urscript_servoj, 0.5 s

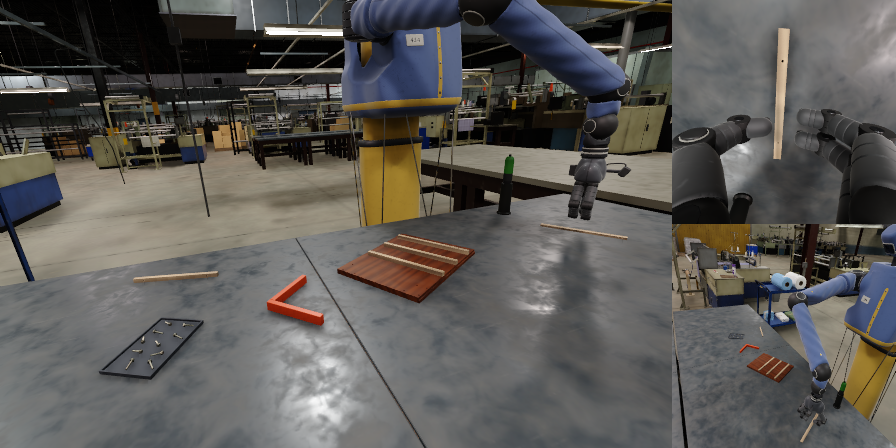R joints 83 -5 -120 78 -60 -1 -123, 690 213 51, -1 0 -100, 47 -88 -1, 27, tips 0 -26 158, 15 24 160, -15 24 160. Torso joints 869. Base. Camera 1337 -764 374, -91 28 -31, 31 95 -6
servoj([1.4502, -0.0935, -2.0998, 1.3601, -1.0397, -0.0116, -2.1476])
rq_move(210)
set_thumb([0.000, -0.026, 0.158])
set_index([0.015, 0.024, 0.160])
set_middle([-0.015, 0.024, 0.160])
set_torso([0.869])
set_base([0.000, 0.000, 0.0000])

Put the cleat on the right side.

servoj([1.4006, -0.1233, -2.1271, 1.2881, -1.0057, -0.0262, -2.1757])
set_base([0.000, 0.000, 0.0002])
